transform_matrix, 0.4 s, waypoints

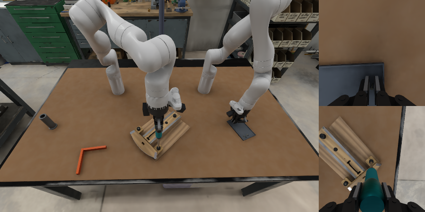R 555 -27 279, 1 2 -100, 100 4 1, 34. L 367 452 30, 0 0 -100, -95 -31 0, 8. Camera 879 -33 772, -65 1 -76, 2 100 0
right matrix: -0.038 0.999 0.009 0.555 0.999 0.038 0.025 -0.027 0.024 0.010 -1.000 0.279; gripper: 0.034
left matrix: 0.311 -0.950 -0.003 0.367 -0.950 -0.311 0.005 0.452 -0.006 0.001 -1.000 0.030; gripper: 0.008

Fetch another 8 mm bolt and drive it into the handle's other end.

right matrix: -0.038 0.999 0.010 0.555 0.999 0.038 0.033 -0.027 0.033 0.011 -0.999 0.274; gripper: 0.000
